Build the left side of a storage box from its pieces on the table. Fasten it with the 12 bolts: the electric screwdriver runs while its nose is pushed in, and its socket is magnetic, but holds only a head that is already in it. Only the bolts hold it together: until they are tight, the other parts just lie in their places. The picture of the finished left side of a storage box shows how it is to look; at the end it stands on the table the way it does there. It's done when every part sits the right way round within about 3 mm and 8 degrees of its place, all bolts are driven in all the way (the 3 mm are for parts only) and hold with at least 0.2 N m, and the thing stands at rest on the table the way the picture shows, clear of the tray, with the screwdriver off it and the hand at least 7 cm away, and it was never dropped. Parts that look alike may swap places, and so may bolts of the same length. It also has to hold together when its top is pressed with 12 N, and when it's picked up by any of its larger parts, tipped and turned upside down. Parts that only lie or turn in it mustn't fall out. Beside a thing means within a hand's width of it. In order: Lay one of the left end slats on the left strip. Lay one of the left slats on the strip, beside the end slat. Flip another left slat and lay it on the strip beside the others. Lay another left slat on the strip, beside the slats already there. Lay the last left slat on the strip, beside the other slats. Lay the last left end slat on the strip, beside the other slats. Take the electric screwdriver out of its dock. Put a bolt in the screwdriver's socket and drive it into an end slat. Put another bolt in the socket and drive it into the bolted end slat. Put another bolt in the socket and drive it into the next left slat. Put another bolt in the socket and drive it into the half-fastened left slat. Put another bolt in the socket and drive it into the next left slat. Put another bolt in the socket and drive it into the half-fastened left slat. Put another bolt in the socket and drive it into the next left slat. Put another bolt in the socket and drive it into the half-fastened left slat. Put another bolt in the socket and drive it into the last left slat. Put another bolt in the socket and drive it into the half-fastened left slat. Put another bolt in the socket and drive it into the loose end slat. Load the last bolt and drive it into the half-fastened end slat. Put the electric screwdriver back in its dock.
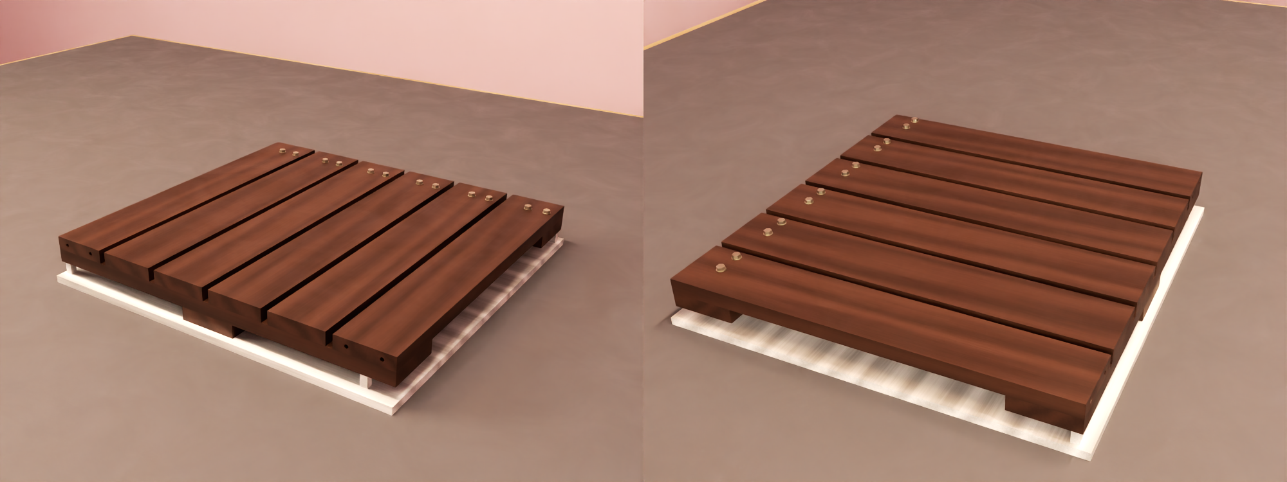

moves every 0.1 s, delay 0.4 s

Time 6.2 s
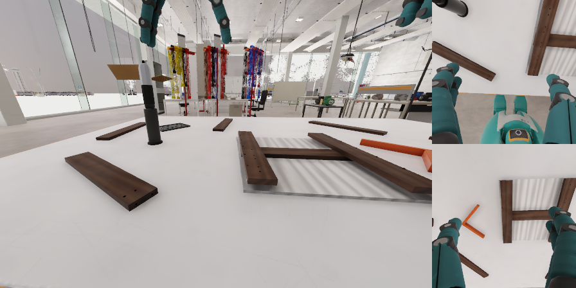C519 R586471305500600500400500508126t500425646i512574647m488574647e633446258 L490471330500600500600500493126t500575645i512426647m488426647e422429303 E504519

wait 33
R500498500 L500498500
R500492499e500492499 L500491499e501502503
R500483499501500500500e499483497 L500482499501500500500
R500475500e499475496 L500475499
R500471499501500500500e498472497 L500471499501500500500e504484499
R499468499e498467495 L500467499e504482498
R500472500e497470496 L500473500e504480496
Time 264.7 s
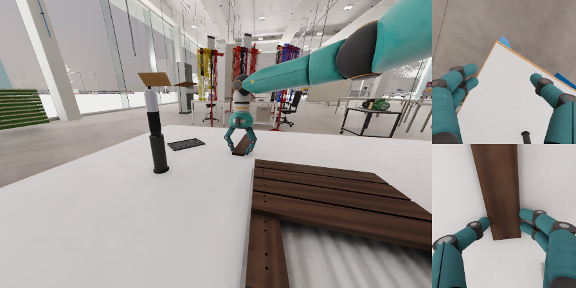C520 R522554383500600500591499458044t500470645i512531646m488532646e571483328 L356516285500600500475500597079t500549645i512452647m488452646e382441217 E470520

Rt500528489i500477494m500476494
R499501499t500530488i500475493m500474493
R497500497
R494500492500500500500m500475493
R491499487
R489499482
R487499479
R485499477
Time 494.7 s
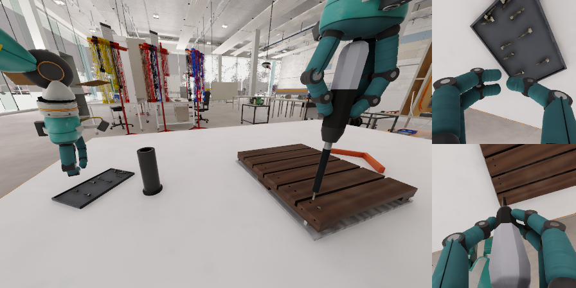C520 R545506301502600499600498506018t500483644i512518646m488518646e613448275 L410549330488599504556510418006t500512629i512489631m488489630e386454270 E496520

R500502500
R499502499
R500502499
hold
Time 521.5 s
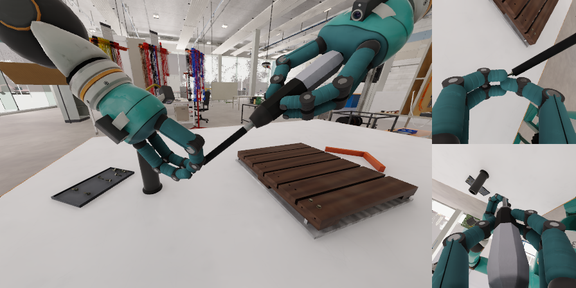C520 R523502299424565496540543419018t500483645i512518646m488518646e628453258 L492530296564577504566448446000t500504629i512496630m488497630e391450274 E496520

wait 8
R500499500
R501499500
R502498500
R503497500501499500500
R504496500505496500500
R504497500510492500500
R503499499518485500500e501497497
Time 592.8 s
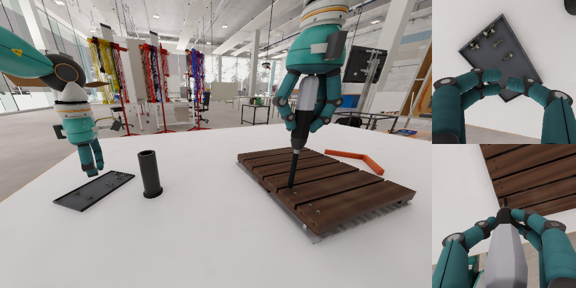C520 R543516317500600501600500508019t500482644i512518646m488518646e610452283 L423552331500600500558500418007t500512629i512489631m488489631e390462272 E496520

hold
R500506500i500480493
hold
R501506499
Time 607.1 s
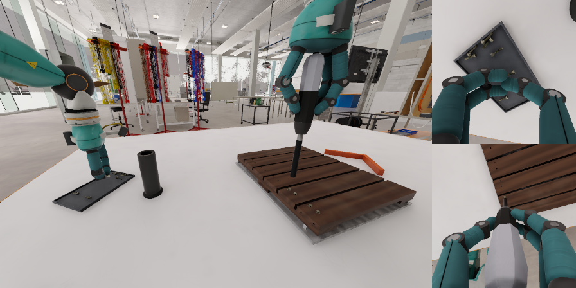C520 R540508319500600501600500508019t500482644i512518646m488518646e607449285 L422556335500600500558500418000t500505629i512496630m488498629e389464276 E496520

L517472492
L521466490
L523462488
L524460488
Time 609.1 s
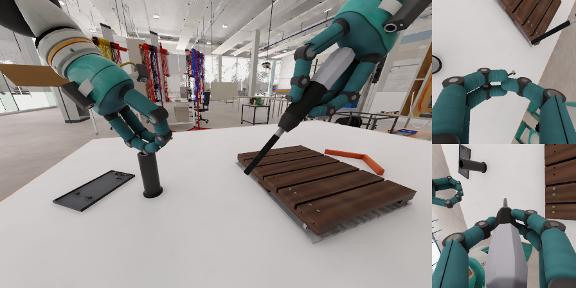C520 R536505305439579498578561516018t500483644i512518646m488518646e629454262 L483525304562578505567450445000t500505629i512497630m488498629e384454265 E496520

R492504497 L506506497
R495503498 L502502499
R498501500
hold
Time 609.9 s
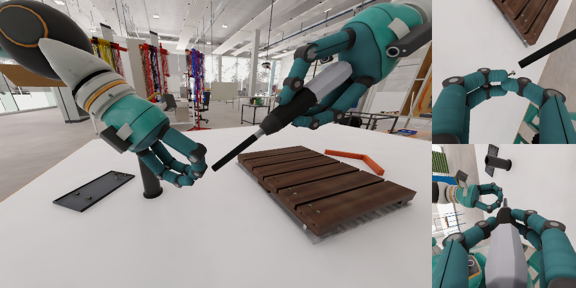C520 R526506304422563497562577518018t500483644i512518646m488518646e630457260 L492534300564576505566448446000t500504629i512497630m488498629e389459276 E496520

hold
hold
hold
hold
hold
hold
hold
hold
hold
hold
Rt500527486
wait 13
R499499500
R498498499501500500500
R497497499
R497496499
R496496499
R496497499
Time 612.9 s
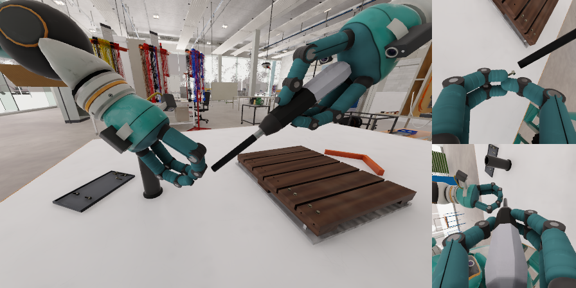C520 R526506304423563497562577518018t500483644i512518646m488518646e630457260 L492534300564576505566448446000t500504629i512497630m488498629e389459276 E496520

R496499499 L500499500
R496500499
R497500499
R498501500500501500500
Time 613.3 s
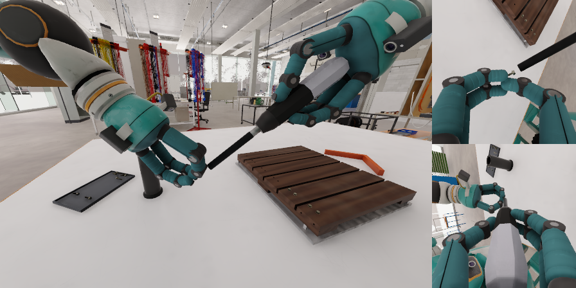C520 R524505303423563498562576519018t500483644i512518646m488518646e629457261 L492534301564576505566448446000t500504629i512497630m488498629e389459276 E496520

R499501500499502500500
R499501500496504500500
R499501500492507500500
R499501500488510500500
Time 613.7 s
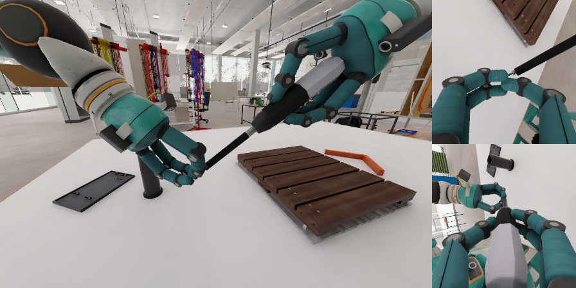C520 R523505303423563498562576519018t500483644i512518646m488518646e629457262 L492534301564576505566448446000t500504629i512497630m488498629e389459276 E496520

R499500500484513500500 Lm500503498
R500500500482515499500 Lt500495497
R500500500481517499500
R499501500480517500500
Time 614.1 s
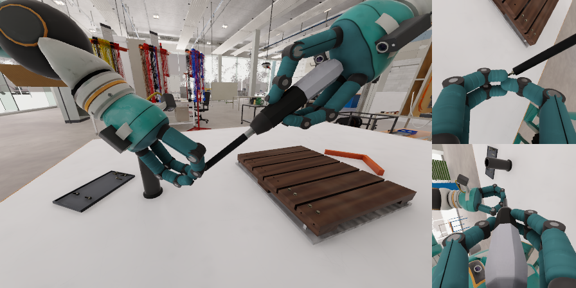C520 R523506303422563499563577507018t500483644i512518646m488518646e629457262 L491534301564576505566448446000t500504629i512497630m488498629e389459276 E496520

R500501500480517500500
R500500500480517500500 Lt500496497i500504497
R499500500480517500500e498494501 Li500504498
R499500500481516500500
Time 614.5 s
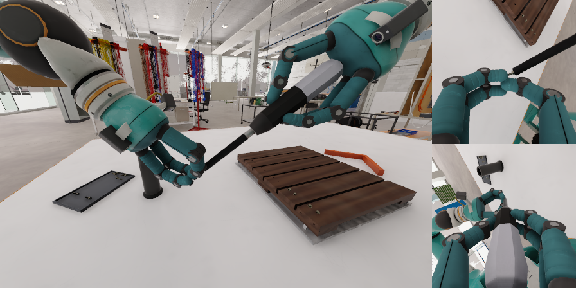C520 R523506303423564500561574472018t500483644i512518646m488518646e629456262 L491534301564576505566448447000t500504629i512496630m488498629e389459275 E496520

R500500500483514499500 Li500505497
R500502500485512500500 L500502499
R500499500490509500500
R500498500494505500500
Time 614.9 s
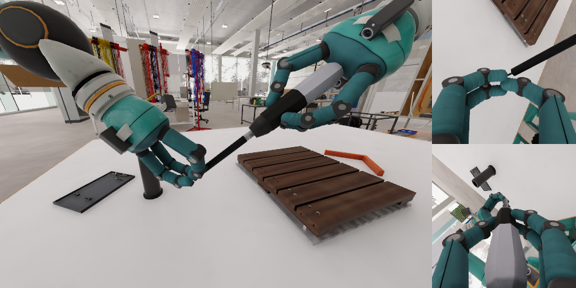C520 R523507303423564500550560437018t500483644i512518646m488518646e628455262 L492534301564576505566448446000t500504629i512496630m488497629e389459275 E496520

R500499500
hold
hold
hold
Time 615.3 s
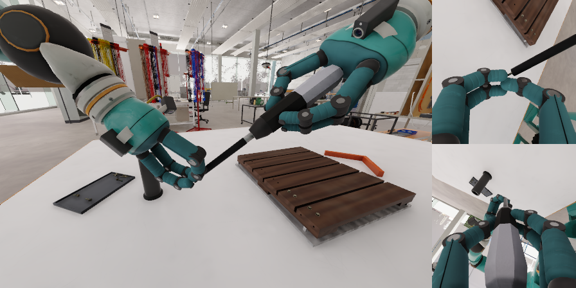C520 R523508303423564500539546420018t500483644i512518646m488518646e628454262 L492535300564576505566448446000t500504629i512496630m488497629e390459275 E496520

hold
hold
hold
R500499500500501500500
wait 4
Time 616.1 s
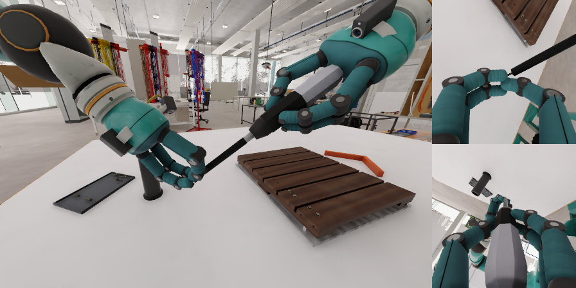C520 R523508303423564500538545419018t500483644i512518646m488518646e628454262 L492535300564576505566448446000t500504629i512496630m488497629e390459275 E496520

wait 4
Lt500498498i500502498m500501499
Lt500503499i500498499m500497500
Lt500506501i500495501m500494501
Lt500506501i500494501m500494501
Li500495501
Lt500504500i500495500m500496500
Li500497500m500497500
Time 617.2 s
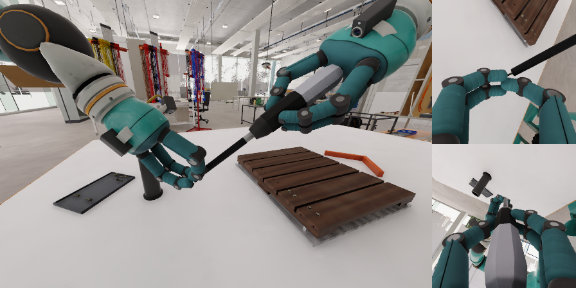C520 R523508303423564500538545419018t500483644i512518646m488518646e628454262 L492535300564576505566448446000t500505628i512496630m488496630e390459275 E496520

hold
hold
Lt500501500i500499500m500499500
Lm500499500
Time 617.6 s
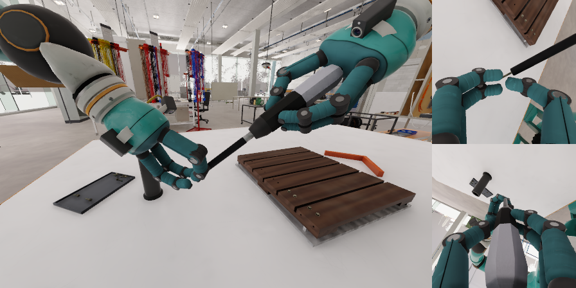C520 R523508303423564500537545419018t500483644i512518646m488518646e628454262 L492535300564576505566448446004t500511629i512490631m488491630e390459275 E496520

R502498499 L499500500
R504496500501499499500 L497497500
R507494502502498498500 L494495500
R509492507505495494500 L487494501501501502500
R511492511510490489500 L480496503502502504500
R511493516514484482500 L472500507502504507500
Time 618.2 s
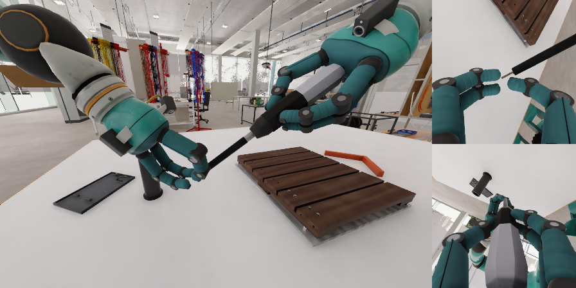C520 R523508303423564500538545419018t500483644i512518646m488518646e628454262 L491535300564576505566448446009t500513629i512488631m488488631e390459275 E496520

R511495520517479477500 L465507510502506510500i500501500
R510496524517475474500 L460511512503507512500
R509497526516472473500e470490534 L456513513504507513500
R509497526513470473500 L456513513504508513500
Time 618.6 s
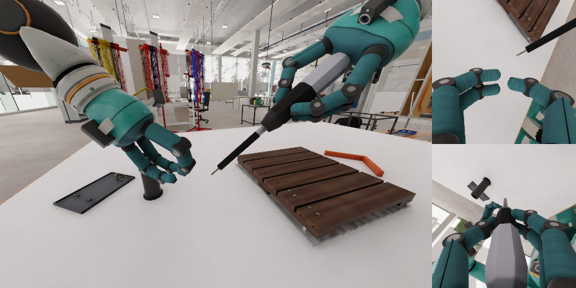C520 R528505307432573500552548429018t500483644i512518646m488518646e627452262 L484533301561579505567452444009t500513629i512487631m488488631e386458272 E496520

R509498524510471473500 L456513513503508513500
R508505520507475477500 L455515513502508514500t500499500m500501500
R506506516505479482500 L454513515502509514500
R504510510502486487500 L455513515502509514500
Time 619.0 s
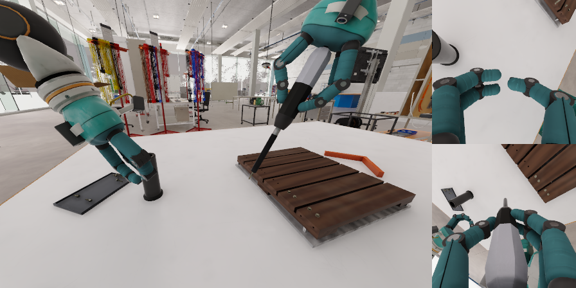C520 R533504317465594500588533468018t500483644i512518646m488518646e618450274 L466538306547588504568467435009t500514629i512488631m488488631e382457267 E496520

R502511505501492493500 L456515513502509513500e500499502
R501509502e497499503 L455515513501509513500
R501506500 L456514512500508513500
R500496501502500500500 L460508513501508512500
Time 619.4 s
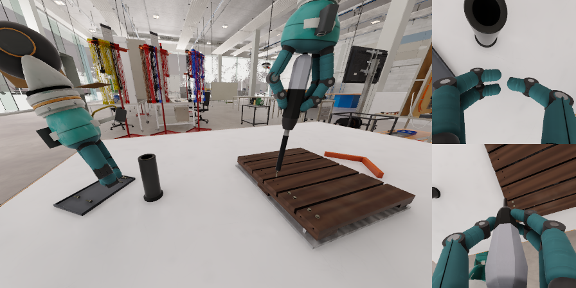C520 R538505323495600501600505503018t500483644i512518646m488518646e607446283 L448543311529596501564482425007t500513629i512488631m488488631e381455263 E496520

L466512508500507511500
L476509506500505508500
L485505504500503505500
L492502502
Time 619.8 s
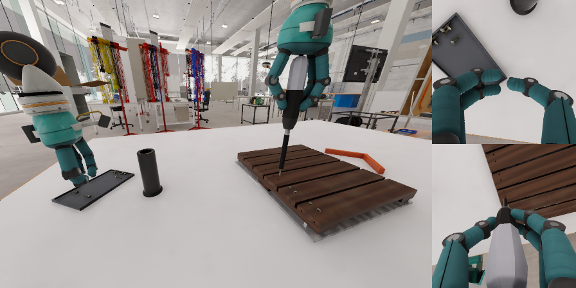C520 R538506328499600502600501506018t500483644i512518646m488518646e603445288 L427547321510599500555494417007t500513629i512488631m488489631e379454269 E496520

hold
hold
Ri500477489
hold
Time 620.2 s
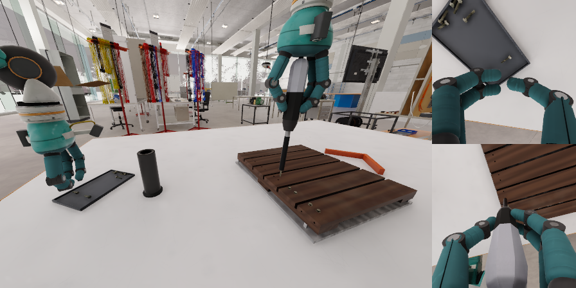C520 R541508324499600503600501507018t500483644i512518646m488518646e606446285 L420552318500600500550500413007t500513629i512488631m488489630e383457264 E496520

hold
hold
hold
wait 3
Ri500477490
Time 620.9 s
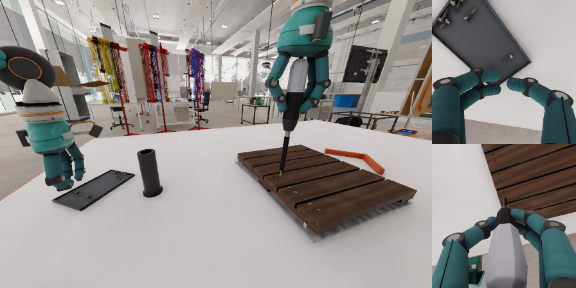C520 R541508324499600503600501507018t500483644i512518646m488518646e606446285 L419552319500600500550500414007t500513629i512488631m488489630e383457264 E496520

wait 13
R499500501
R499501502
R499502503
R500503503
R500503502
R500504501
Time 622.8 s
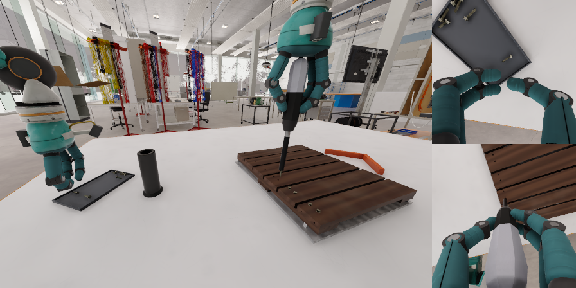C520 R540509324499600503600501507018t500483644i512518646m488518646e606446285 L419552319500600500550500414007t500513629i512488631m488489630e383457264 E496520

R500504500
R500503499
R500502499
R500502500
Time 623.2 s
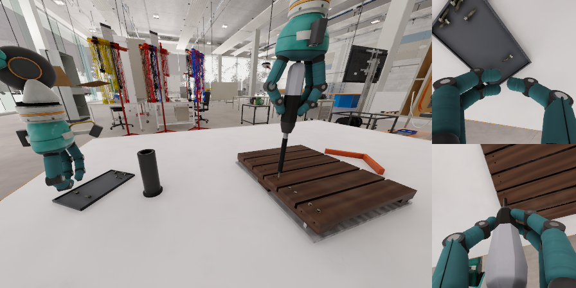C520 R540510325499600502600501507018t500483644i512518646m488518646e605447285 L419552319500600500550500414007t500513629i512488631m488489630e383457264 E496520

R500501500
hold
hold
hold
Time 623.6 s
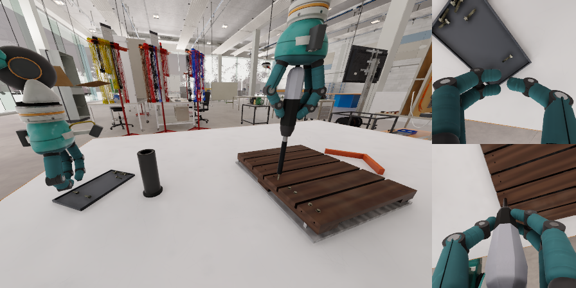C520 R540512325499600503600501507018t500483644i512518646m488518646e605448286 L419552319500600500550500414007t500513629i512488631m488489630e383457264 E496520

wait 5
R500500500t500526487i500478490m500478491
R500501500t500525488i500479491m500479492
R499503500t500524488m500480492
R499504499t500522490i500481492m500481493
R500505499t500511496i500491497m500491497
R500505500t500499500i500500501m500499500
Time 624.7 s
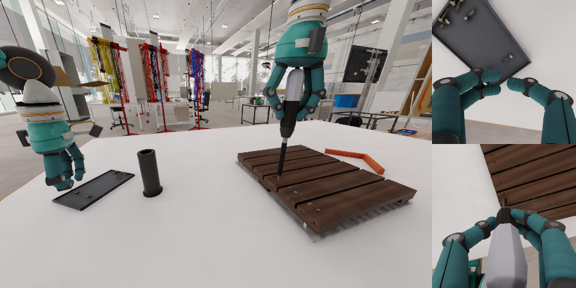C520 R540513325499600503600501507018t500482644i512518646m488518646e605448286 L419552319500600500550500414007t500513629i512488631m488489630e383457264 E496520

R500503500t500499500i500501500m500501500
R500503500t500499500i500501500m500501500
Rt500504499i500496499m500496499
Rt500515494i500487496m500488496
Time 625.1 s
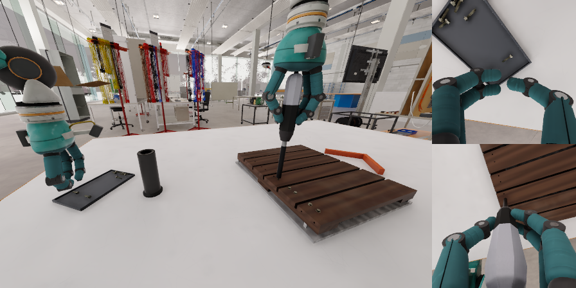C520 R540515325499600503600501507020t500482645i512518646m488519646e605449286 L419552319500600500550500414007t500513629i512488631m488489630e383457264 E496520

Rt500525488i500479492m500479492
Rt500528485i500477490m500477490
Rt500527486i500478491m500478491
R500503500t500526487
Rt500525488m500479492
R501505500i500479492 L500500500
R501506500
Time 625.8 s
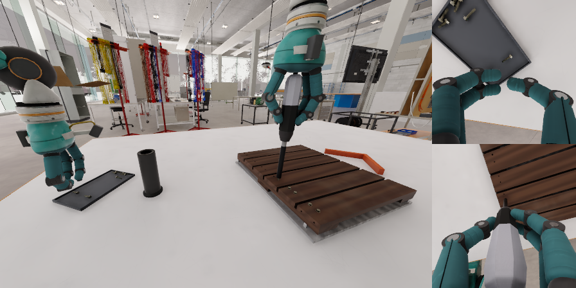C520 R540515325499600503600501507019t500482644i512517646m488518646e605449286 L419552319500600500550500414007t500513629i512488631m488489630e383457264 E496520

R500506500i500480492m500480492
R500506500t500524488
R500506500
hold
R500506499
hold
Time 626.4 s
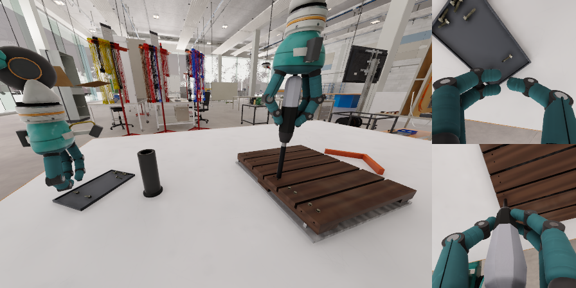C520 R540516325499600503600501507019t500482644i512517646m488518646e605450286 L420552318500600500550500414007t500513629i512488631m488489630e383457264 E496520

R501506500
R501506500
hold
hold
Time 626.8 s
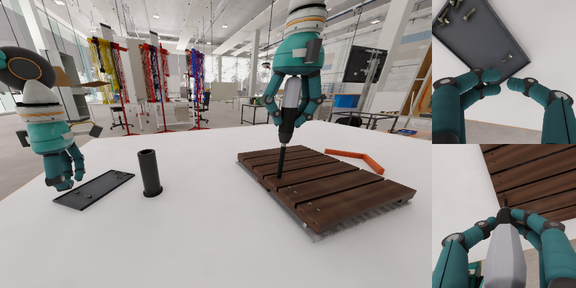C520 R540516325499600503600500507019t500482644i512517646m488518646e605450287 L419552318500600500550500414007t500513629i512488631m488489630e383458264 E496520

R501507500
hold
hold
hold
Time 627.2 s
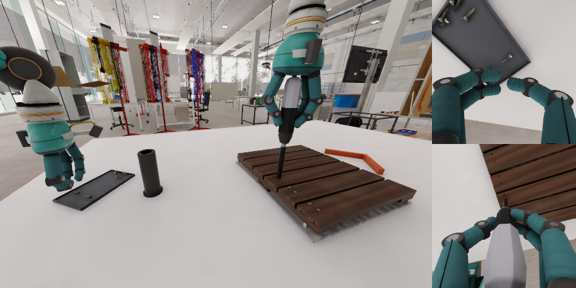C520 R540516325499600503600500507019t500482644i512517646m488518646e605450287 L420552318500600500550500414007t500513629i512488631m488489630e383458265 E496520

hold
R500507500
hold
hold
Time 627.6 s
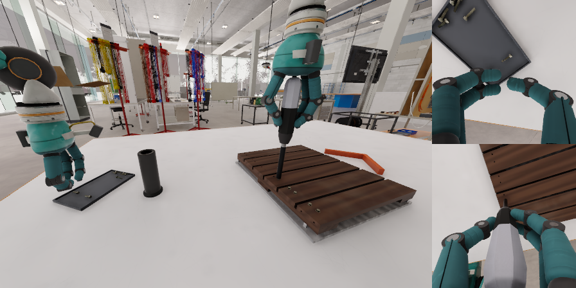C520 R540516325499600503600500507019t500482644i512517646m488518646e605450287 L420552318500600500550500414007t500513629i512488631m488489630e383458265 E496520

R501508500
hold
hold
hold
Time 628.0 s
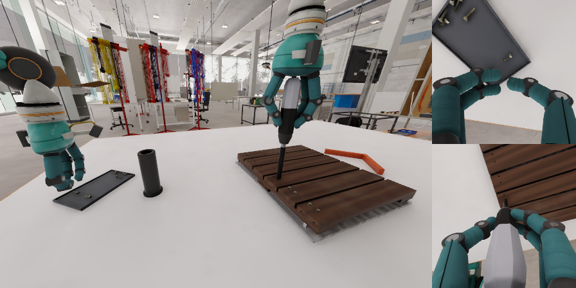C520 R540516325499600503600500507019t500482644i512517646m488518646e605450287 L420552318500600500550500414007t500513629i512488631m488489630e383457265 E496520

R501508499
hold
R501508500
R501509500
